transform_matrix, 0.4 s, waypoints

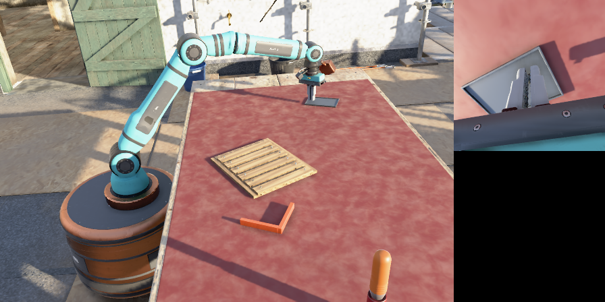R 957 201 31, 1 -2 -100, -78 62 -2, 6. Base. Camera 610 -1668 832, -4 87 -49, 100 0 -8
matrix: -0.623 -0.783 0.010 0.957 -0.783 0.622 -0.017 0.201 0.007 -0.018 -1.000 0.031; gripper: 0.006
base: 0.000 0.000 0.000

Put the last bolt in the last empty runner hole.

matrix: -0.393 -0.919 0.004 0.958 -0.919 0.393 -0.012 0.201 0.010 -0.009 -1.000 0.026; gripper: 0.001
